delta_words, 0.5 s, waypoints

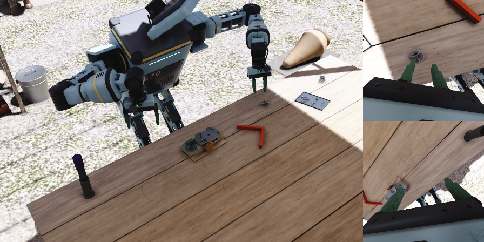R -236 1020 1298, 1 100 1, -100 1 -7, 104. L 293 1202 1734, 3 97 -24, -100 1 -10, 40. Base. Camera 1288, -5 62 78, 100 8 0

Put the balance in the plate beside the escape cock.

R right 0 L right 21 down 1 away 17 tipnear 1 ccw 3 close 6 B500500500
